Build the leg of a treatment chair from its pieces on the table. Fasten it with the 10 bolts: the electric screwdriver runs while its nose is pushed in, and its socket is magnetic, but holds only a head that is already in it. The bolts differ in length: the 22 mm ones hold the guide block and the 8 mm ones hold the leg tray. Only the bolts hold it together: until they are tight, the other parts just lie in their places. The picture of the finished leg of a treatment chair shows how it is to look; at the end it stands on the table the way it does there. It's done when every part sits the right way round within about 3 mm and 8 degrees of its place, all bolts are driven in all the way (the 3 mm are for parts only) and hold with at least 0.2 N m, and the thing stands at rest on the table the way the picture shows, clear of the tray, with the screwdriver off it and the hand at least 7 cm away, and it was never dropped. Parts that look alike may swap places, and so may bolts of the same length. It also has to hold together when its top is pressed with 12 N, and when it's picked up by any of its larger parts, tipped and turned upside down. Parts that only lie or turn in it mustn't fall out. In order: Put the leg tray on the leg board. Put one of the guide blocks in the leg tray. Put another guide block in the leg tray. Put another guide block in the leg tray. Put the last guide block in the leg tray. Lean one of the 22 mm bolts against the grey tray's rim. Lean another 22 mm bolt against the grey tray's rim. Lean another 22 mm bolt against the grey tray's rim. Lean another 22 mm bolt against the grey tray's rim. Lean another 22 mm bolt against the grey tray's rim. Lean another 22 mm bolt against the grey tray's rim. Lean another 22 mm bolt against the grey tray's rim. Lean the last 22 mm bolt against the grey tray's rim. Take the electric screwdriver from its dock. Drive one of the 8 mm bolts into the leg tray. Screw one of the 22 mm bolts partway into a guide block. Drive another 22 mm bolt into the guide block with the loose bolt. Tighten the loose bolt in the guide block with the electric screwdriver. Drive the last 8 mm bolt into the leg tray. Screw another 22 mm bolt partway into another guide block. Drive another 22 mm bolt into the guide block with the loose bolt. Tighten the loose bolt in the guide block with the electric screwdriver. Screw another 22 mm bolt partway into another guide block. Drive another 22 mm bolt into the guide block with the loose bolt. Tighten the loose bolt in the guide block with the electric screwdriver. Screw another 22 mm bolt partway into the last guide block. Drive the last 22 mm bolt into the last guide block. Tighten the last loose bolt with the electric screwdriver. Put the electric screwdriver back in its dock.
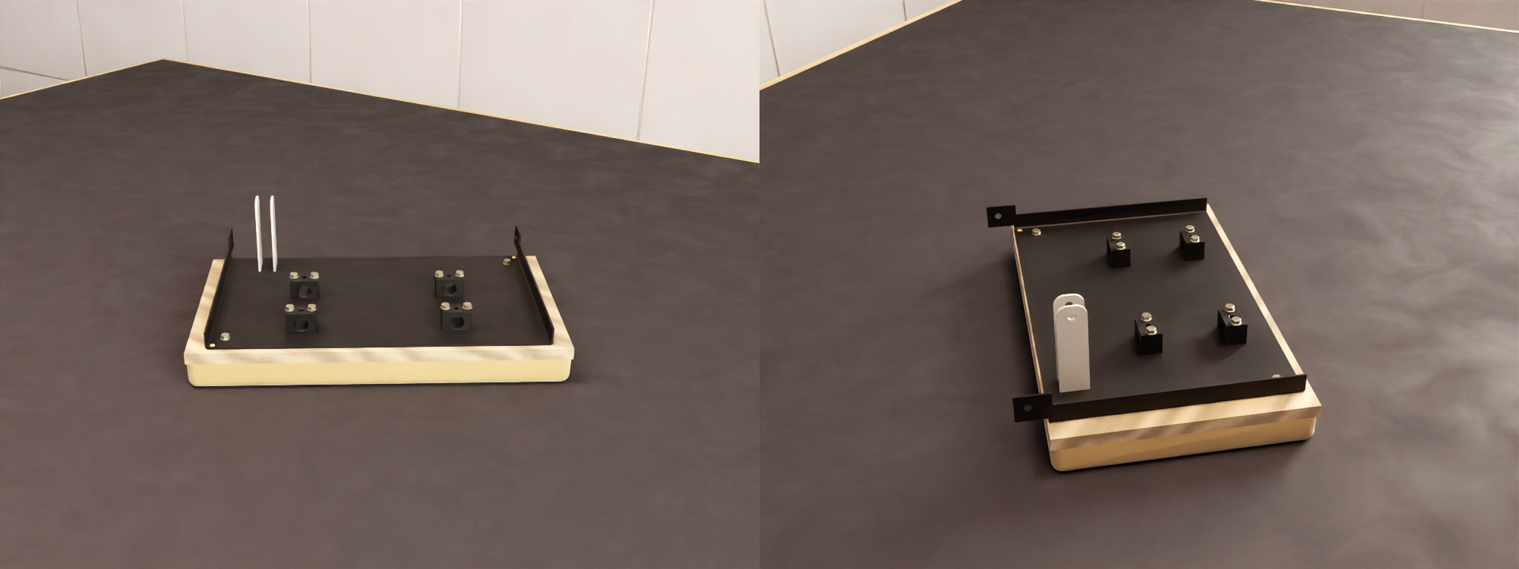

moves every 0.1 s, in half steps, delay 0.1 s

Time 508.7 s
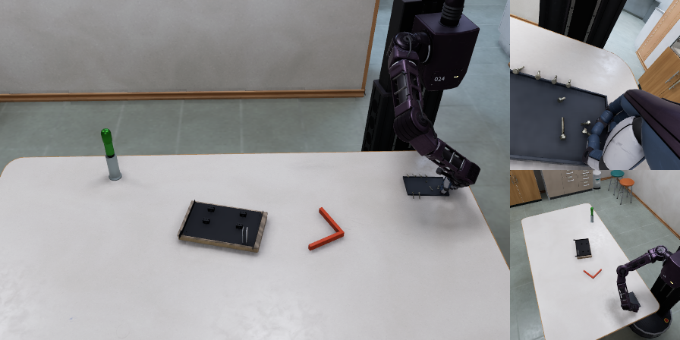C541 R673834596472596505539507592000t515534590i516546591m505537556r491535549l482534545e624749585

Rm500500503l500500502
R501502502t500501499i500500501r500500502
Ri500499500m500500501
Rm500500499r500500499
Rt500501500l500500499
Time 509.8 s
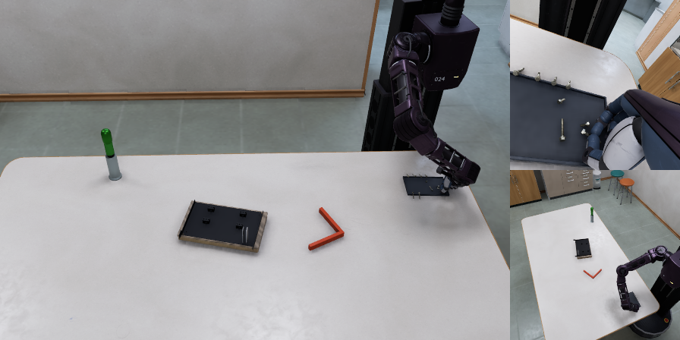C541 R673833596472596505539507592000t515534590i516545591m506537557r491535551l482534547e624749585

Ri500499499
hold
hold
hold
hold
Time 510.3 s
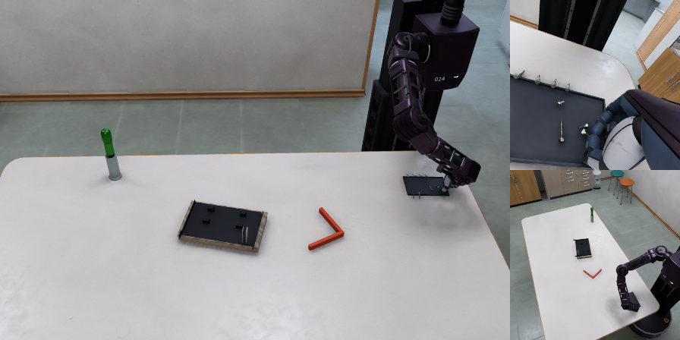C541 R672832596472596505539507592000t515534590i516545591m506537557r491535551l482534547e624748585

hold
R501498502
R500494500501508502500
R500490496503516501500
R500492494505524502500
R499496492507530502500
R496498491507534502500
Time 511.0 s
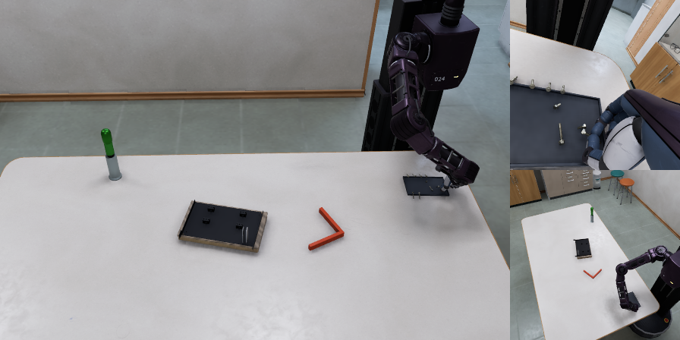C541 R672831595472595510549505587000t515534590i516545591m506537557r491535551l482534547e622748585

R496498489507536502500
R496500491507536502500e474500504
R496500491507536502500
R496500491507536502500
R496500491507536502500
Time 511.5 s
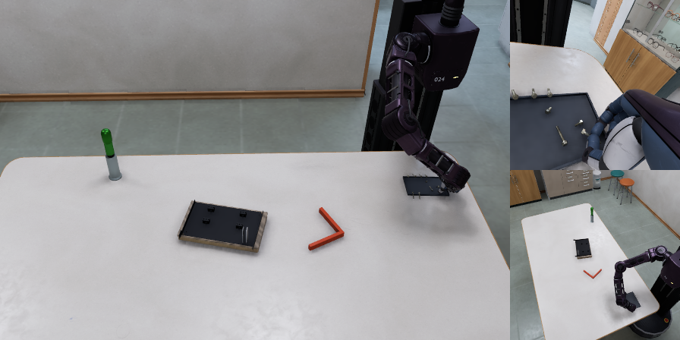C541 R670831592476594524573501568000t515534590i516545591m506537557r491535551l482534547e615749586

R495500491507536502500
R495500491507536502500
R495500491507536502500
R495500491507536502500
R496498491507536502500e475498508
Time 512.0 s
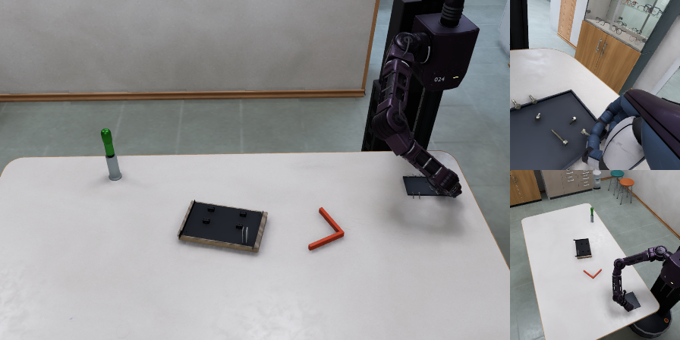C541 R668831590484592536590499543000t515534590i516545591m506537557r491535551l482534547e608750589

R496498491507536502500
R497498493507534502500
R495500493507536502500
R495500493507534502500
R495502493507532502500
